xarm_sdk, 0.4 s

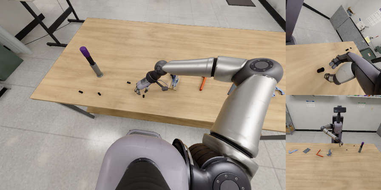R 381 48 48, 0 0 -100, -37 93 0, 24, tips 12 21 104, 19 58 105, 5 58 105, -9 34 56. Base. Head 8 64. Camera 112 7 568, 43 6 -90, 14 -99 0
arm.set_servo_cartesian([381.5, 47.8, 47.6, 179.9, -0.1, -158.3])
arm.set_gripper_position(255)
arm.move_thumb(12.5, 20.8, 104.4)
arm.move_index(19.4, 57.5, 104.9)
arm.move_middle(5.1, 57.5, 105.3)
arm.move_ring(-8.6, 33.7, 55.6)
base.move(0.0, 0.0, 0.0)
head.move(7.9, 64.0)

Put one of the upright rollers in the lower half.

arm.set_servo_cartesian([371.7, 39.6, 25.0, 179.9, 0.3, -158.3])
arm.set_gripper_position(256)
arm.move_thumb(12.5, 20.6, 104.4)
arm.move_index(19.5, 57.7, 105.0)
arm.move_middle(5.0, 57.5, 105.0)
arm.move_ring(-8.6, 34.0, 55.1)
base.move(0.0, -0.1, 0.0)
